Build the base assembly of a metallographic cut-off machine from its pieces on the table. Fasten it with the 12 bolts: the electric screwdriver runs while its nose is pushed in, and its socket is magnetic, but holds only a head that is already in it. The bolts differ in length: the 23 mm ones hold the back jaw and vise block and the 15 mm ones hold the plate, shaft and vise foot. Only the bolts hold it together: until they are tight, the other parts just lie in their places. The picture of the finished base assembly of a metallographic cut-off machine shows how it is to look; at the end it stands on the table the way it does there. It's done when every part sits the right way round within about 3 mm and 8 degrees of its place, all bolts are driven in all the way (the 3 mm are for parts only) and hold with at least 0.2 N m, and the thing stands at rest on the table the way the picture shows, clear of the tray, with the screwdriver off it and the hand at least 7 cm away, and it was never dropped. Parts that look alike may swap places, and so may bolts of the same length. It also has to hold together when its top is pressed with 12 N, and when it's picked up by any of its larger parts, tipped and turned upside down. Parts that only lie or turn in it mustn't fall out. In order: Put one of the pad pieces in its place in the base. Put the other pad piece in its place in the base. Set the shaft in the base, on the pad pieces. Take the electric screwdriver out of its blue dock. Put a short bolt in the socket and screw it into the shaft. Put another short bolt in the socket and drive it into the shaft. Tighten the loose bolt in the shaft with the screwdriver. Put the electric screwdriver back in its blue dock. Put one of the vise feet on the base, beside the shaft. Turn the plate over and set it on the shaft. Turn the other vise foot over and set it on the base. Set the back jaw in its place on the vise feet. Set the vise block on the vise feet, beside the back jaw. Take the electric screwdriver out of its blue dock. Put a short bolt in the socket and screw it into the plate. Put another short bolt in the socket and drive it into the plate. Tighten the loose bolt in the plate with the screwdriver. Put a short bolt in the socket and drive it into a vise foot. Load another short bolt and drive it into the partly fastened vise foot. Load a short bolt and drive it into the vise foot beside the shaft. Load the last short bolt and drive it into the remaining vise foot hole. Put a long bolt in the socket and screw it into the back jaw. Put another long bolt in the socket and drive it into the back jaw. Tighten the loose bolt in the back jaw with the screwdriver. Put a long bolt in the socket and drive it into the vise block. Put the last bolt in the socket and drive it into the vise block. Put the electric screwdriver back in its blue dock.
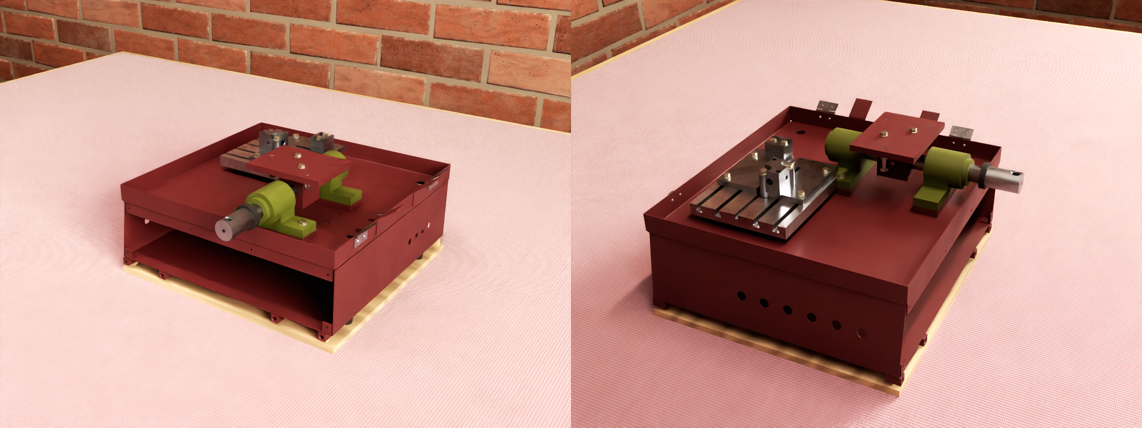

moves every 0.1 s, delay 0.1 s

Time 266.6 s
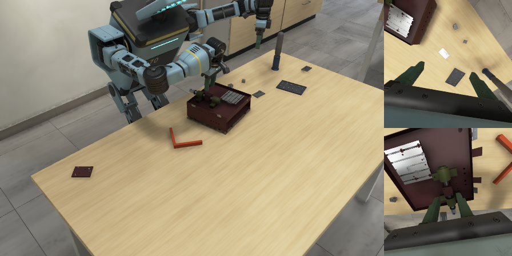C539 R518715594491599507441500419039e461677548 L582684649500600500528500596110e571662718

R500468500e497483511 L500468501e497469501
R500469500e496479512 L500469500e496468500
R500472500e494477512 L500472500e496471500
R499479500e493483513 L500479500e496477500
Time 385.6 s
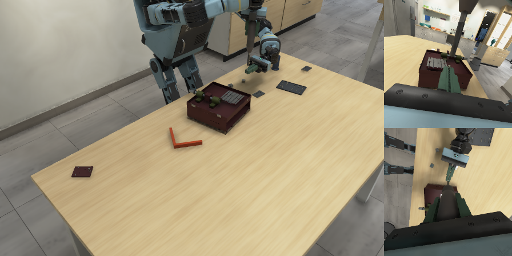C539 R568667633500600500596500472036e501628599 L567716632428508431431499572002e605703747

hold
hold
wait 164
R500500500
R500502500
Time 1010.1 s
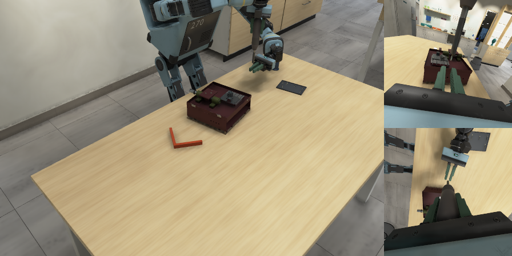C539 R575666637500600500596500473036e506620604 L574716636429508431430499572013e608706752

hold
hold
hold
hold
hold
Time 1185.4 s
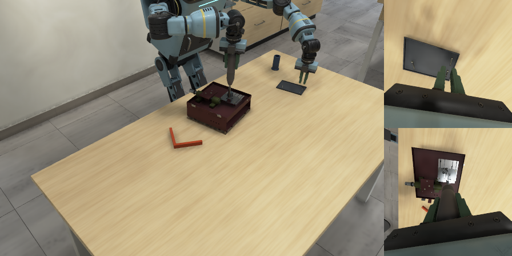C539 R542686588500600500596500473036e465636584 L652746655500600500588500452013e621657717

hold
hold
R500503500
hold
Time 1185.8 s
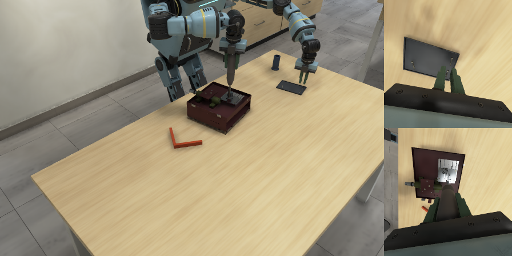C539 R542686588500600500596500473036e465636584 L652746655500600500588500452013e621657717

hold
hold
hold
hold
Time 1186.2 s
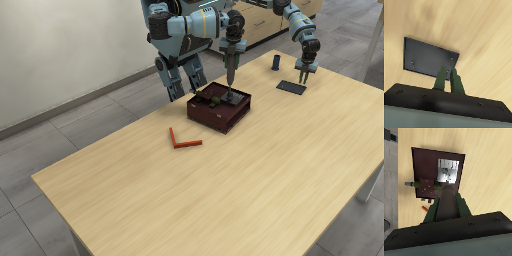C539 R542687588500600500596500473036e465636584 L652746655500600500588500452013e621657717

R500502499
hold
hold
R500503500
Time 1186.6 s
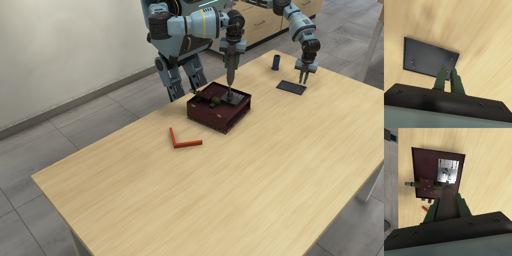C539 R541687588500600500596500473036e465636584 L652746655500600500588500452013e621657717

R499503500
hold
hold
hold
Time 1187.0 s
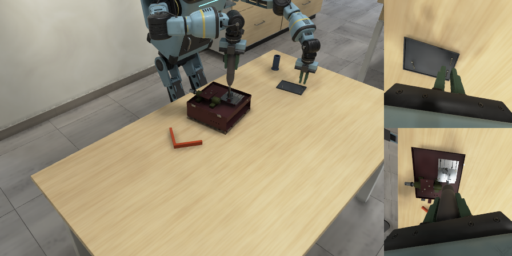C539 R541687588500600500596500473036e464636584 L652746655500600500588500452013e621657717

hold
hold
hold
hold
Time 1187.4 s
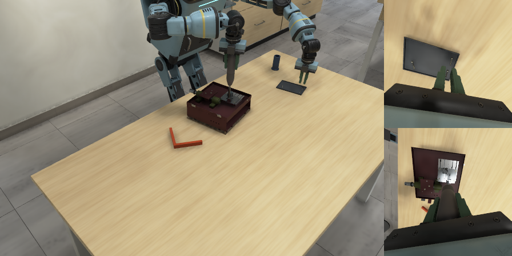C539 R541687588500600500596500473036e464636584 L652746655500600500588500452013e621657717

hold
hold
hold
hold
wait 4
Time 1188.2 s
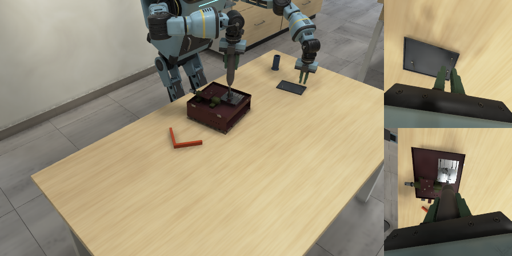C539 R541687588500600500596500473036e464636584 L652746655500600500588500452013e621657717

hold
hold
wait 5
R501496500 L502505500498499497497
R502485501 L505514500496498492507
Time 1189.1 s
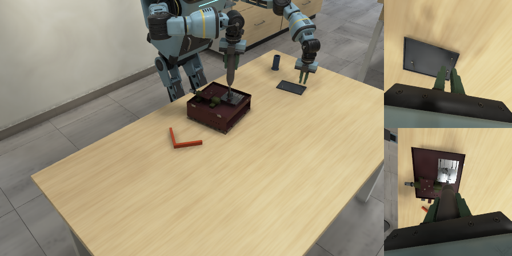C539 R541687588500600500596500473036e464636584 L652746655500600500588500452013e621657717

R508478511 L506519500495497491500
R518478526 L504519501496498493500
R525483537e528486507 L502516502498499496500e498510503
R528484541 L500510501
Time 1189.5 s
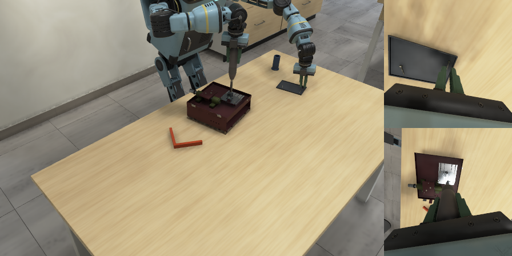C539 R545680593500600500596500473036e469633585 L654753655511599495589488455010e622658719

R529484541 L501505501
R527486541 L499505501
R527485541 L499502500
R529487541e535487518 L498502501
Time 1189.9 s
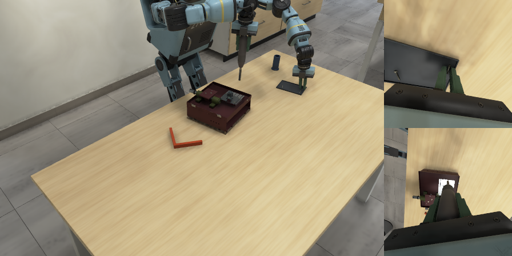C539 R557674611500600500596500473036e484628590 L654756655512599494589486456010e621661719

R528489539 L496502502e502501505
R525490535 L495502503
R519494529e524494516 L497502503501500502500
R516490521 L498501502502500504500
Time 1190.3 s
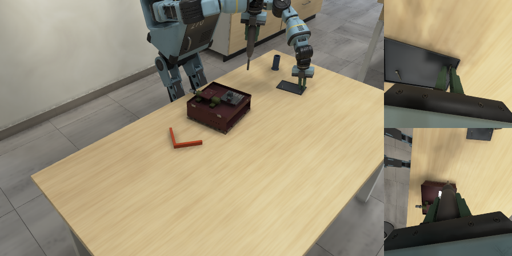C539 R569670628499600500596501473036e499625598 L653756655513599493589486456010e622661720

R511494514 L499502501504500507500
R507497509 L500502500505500509500
R504496505 L499502500504500508500
R503496504
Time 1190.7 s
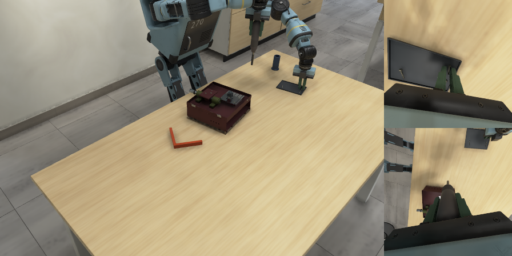C539 R574667635500600500596500473036e505622602 L653756656503600498589497455010e619665717

hold
hold
L500501500500500500497
hold
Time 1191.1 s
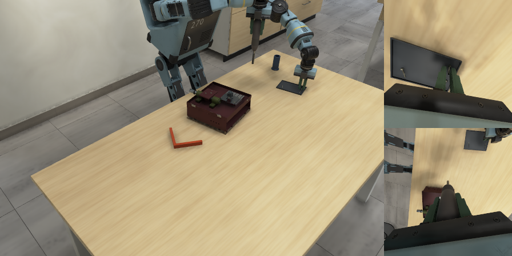C539 R575667636500600500596500473036e506622603 L653757656500600500589500455010e618666715

hold
L500501500500500500495
hold
hold
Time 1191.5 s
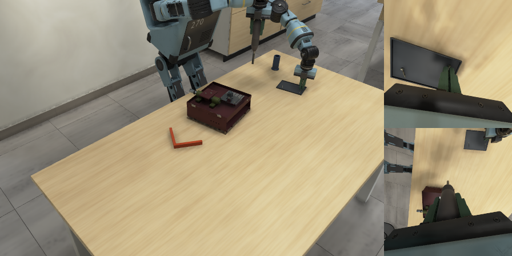C539 R575667636500600500596500473036e506622603 L653757656500600500589500455002e618667715

hold
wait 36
L500494500500501501500
L500483500499502501500
L494471497496509502500
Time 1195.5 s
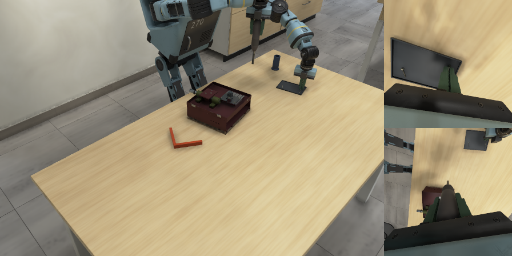C539 R575667636500600500596500473036e506622603 L652756656499600500589501455002e618666715

R500498501 L483468495492521506500
L475473493489531508500
L470483493486535508500
L468489492484537507500
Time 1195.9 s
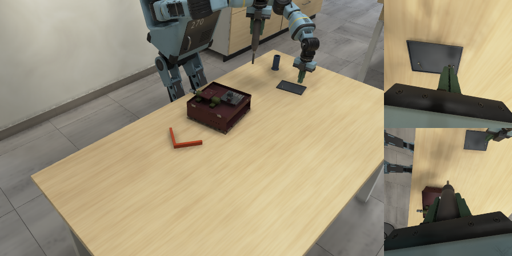C539 R575666636500600500596500473036e506622603 L646744654491599491573500432002e624658724

L469492492482537506500
L469491492480536504500
L467491493478535502500
L468490492476533500500
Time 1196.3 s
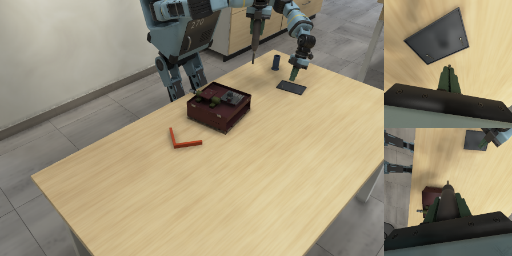C539 R575667636500600500596500473036e506622603 L633740650474593475527482405002e627660734

L470491491474532498500
L471490492473531496500
L472489493472529495500
L473489493471528494500
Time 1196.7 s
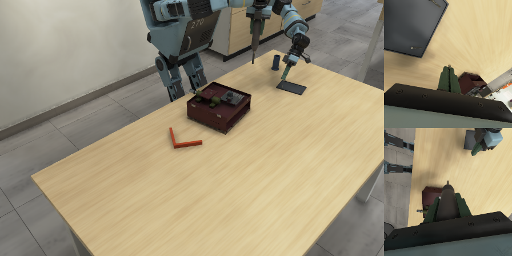C539 R575667636500600500596500473036e506622603 L619735646460581457481447417002e627666742

L473490492470528493500
L471490493469527493500
L469489494469526492500
L470488494468524491500
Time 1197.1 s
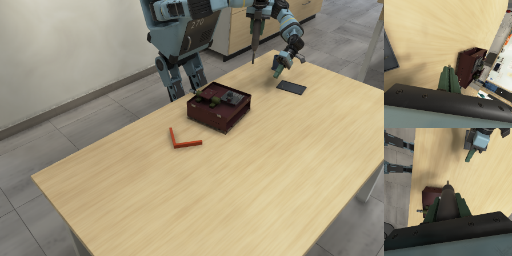C539 R575667636500600500596500473036e506622603 L607730643447563444448423462002e625676748

L470487493466521490500
L471488492464519489500e489527505
L471489492464516488500
L471489493463514488500
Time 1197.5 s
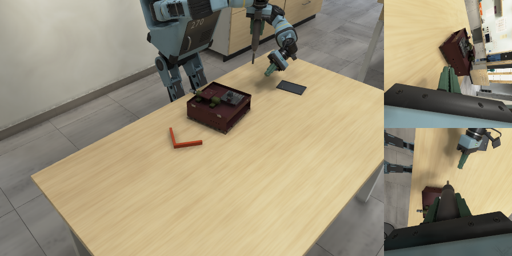C539 R575667636500600500596500473036e506622603 L594725640435542437433429521002e621686751

L471486494462511487500
L472489495463509487500
L473490494464507487500
L478492495470504489500
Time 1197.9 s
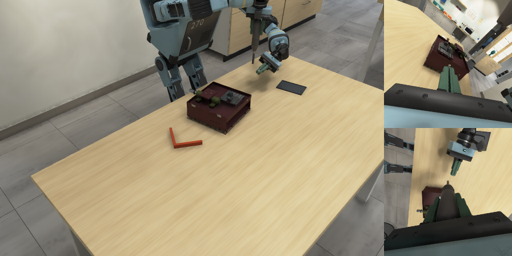C539 R575666636500600500596500473036e506622603 L582720637430519431430467563002e613700752

L485494497478502492500
L492496499487501496500
L497499500
hold
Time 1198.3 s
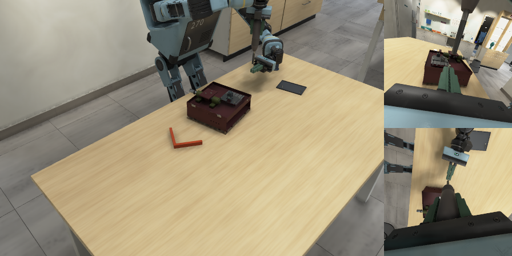C539 R575667636500600500596500473036e506622603 L575717636428503430430499572002e605709751

hold
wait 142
R500499500
R500502500
R501506500
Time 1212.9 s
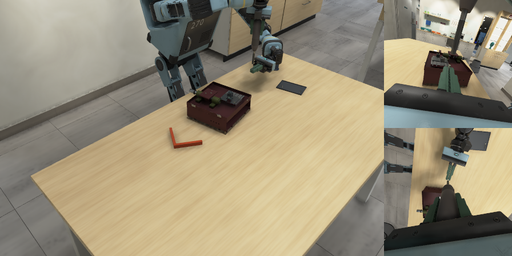C539 R575667636500600500596500473036e506622603 L575717636428503430430499572002e605709751

R501508500
R501507500
R500506500
R499505501e498500499
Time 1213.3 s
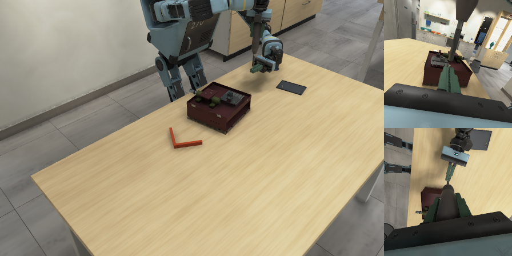C539 R575670636500600500596500473036e506624603 L575717636428503430430499572002e605709751

R499504501 L499499500
R500503500
R500505500
R500504500
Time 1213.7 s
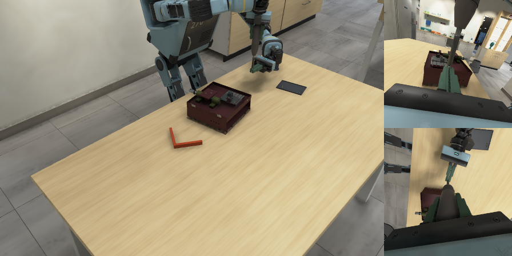C539 R575673636500600500596500473036e506625602 L574717636428503430430499572002e604708751

R500505500
R500507500 L500498500499500500500
R500506500 L500497500
hold
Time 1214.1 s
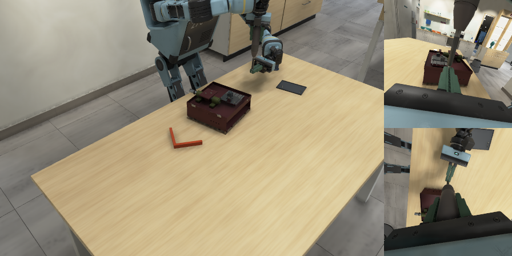C539 R575675636500600500596500473036e506626602 L575718636428504430430499572001e604708751

R500503500
hold
R500500500
R500498500
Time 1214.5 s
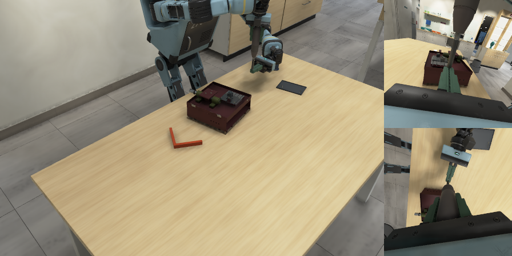C539 R575675636500600500596500473036e506626602 L575717636428504430430500572001e604708751

R500498500
R500499500
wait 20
R500499500
hold
L500500500500500500514
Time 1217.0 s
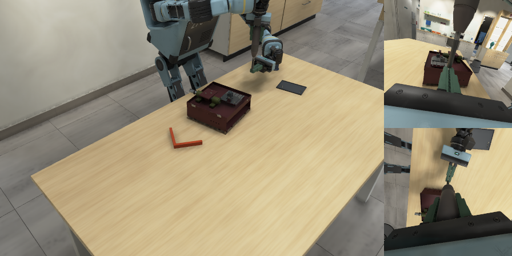C539 R575674636500600500596500473036e506626602 L575717636428503430430500572002e604708751

L500500500500500500511
hold
R500498500
hold
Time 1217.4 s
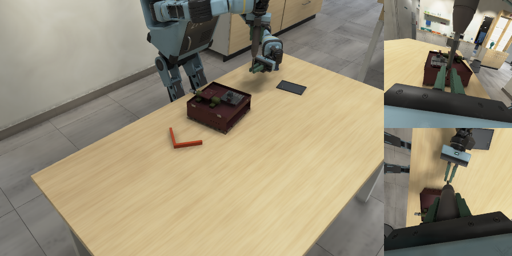C539 R575675636500600500596500473036e506626602 L575717636428503430430500572013e604708751

hold
R500497500
R500495501
R500490501
R500484501
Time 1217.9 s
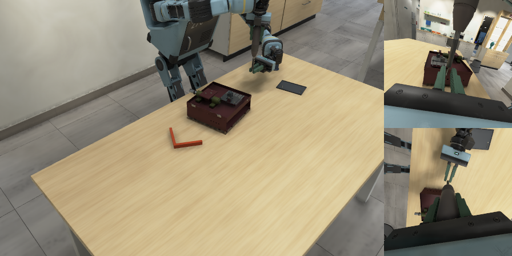C539 R575674636500600500596500473036e506626602 L575717636428503430430500572013e604708751

R500480501
R500481501
R500485500
R499490500
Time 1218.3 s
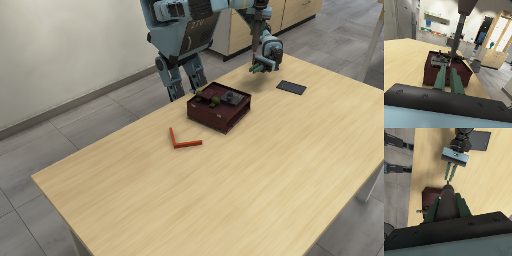C539 R575667637500600500596500473036e506622604 L575717636428503430430500572013e604708751

R499494500
hold
R500498500
hold
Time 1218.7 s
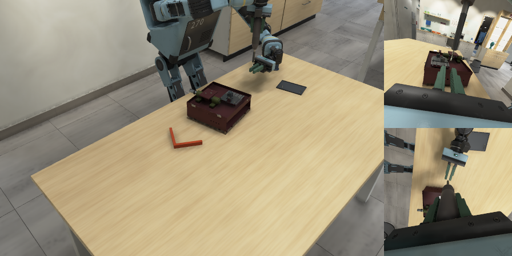C539 R575664636500600500596500473036e506621604 L575717636428503430430500572013e604708751

hold
hold
hold
hold
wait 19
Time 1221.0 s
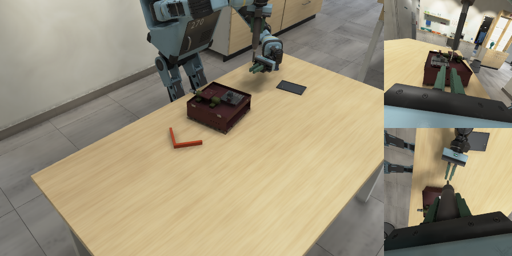C539 R575664636500600500596500473036e506621604 L575717636428503430430500572013e604708751

hold
hold
hold
hold
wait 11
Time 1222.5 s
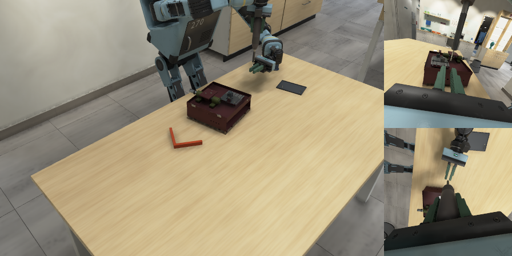C539 R575664636500600500596500473036e506621604 L575717636428503430430500572013e604708751

hold
hold
hold
hold
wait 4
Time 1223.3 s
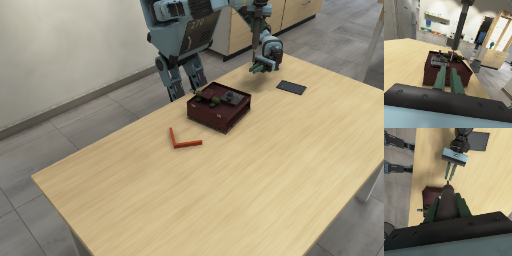C539 R575664636500600500596500473036e506621604 L575717636428503430430500572013e604708751

hold
hold
hold
hold
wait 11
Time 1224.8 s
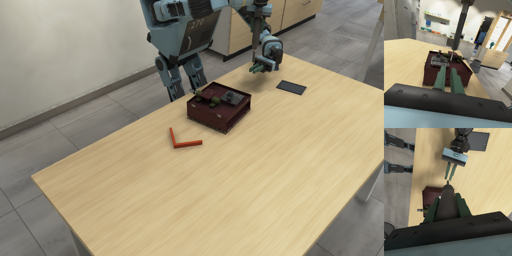C539 R575664636500600500596500473036e506621604 L575717636428503430430500572013e604708751

hold
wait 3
R498499497 L503500502502500501500
R492499488e489498493 L510501507506500503500
R486501477 L516503510514499505500
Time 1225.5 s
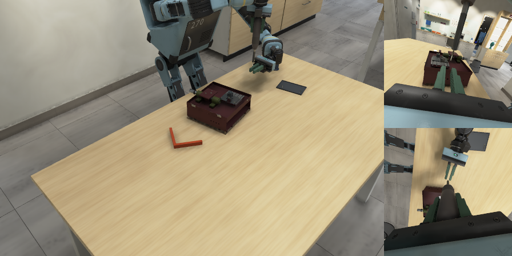C539 R575664636500600500596500473036e506621604 L575717636428504430430498572013e605708751

R480502466 L516507509526497510500
R475505459 L516510507534495513500
R472505456e463507479 L516512507537493514500
R470505456 L517512508538490514500
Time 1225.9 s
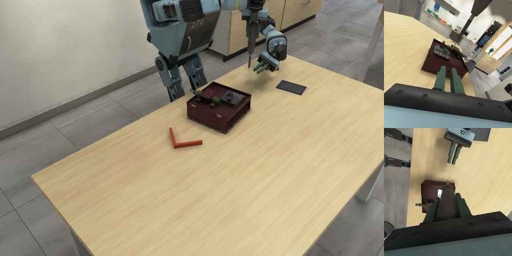C539 R567666622500600500596500473036e495623596 L582720640430518431430465562013e612700754

R469504456 L517512508538488514500e522467499
R469504456 L518511507537485514500
R470505456e464507489 L517512507537483513500
R472504459 L517511507536481512500
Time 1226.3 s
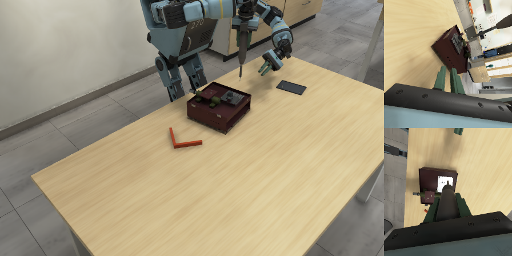C539 R554669603500600500596500473036e479627589 L589725643435541436435426519013e621687754

R478502467 L518511507534478511500
R485502476 L518511507533475510500
R492504485 L518511507532474509500
R496506492 L519511507531473509500
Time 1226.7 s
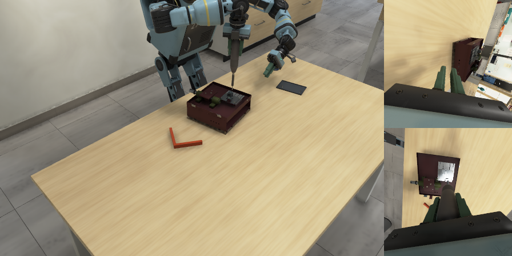C539 R544671588500600500596500473036e468630586 L597730646446562444453422459013e627675752

R499506497 L518512507530471508500
R501504500 L517511507530470507500e503474483
R501502502 L517509508529470506500
L518508508528469505500
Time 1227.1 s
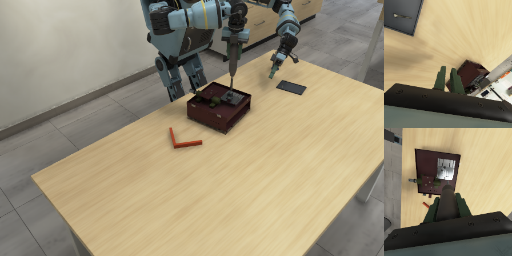C539 R543674586500600500596500473036e467632585 L605735649458579456489447416013e629664746

L517510508526467503500
L518509507524465501500
R500498501 L518510508522464499500
L519510509520463497500
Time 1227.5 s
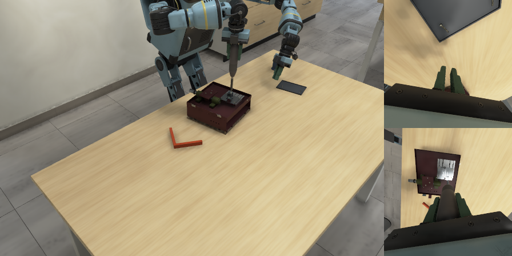C539 R543674586500600500596500473036e467632585 L613739653471592472536483408013e629656738

L518509509519463496500e495484479
L519509509517462495500
L518508509515463493500
L516507508512468492500
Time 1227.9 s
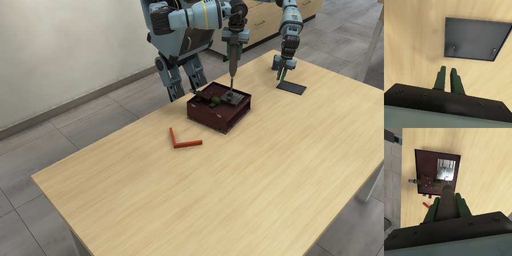C539 R543674586500600500596500473036e467632585 L621744657488599489579503439013e627650730

L512505506508476494500
L508503503505484496500
hold
L500500500501498499500
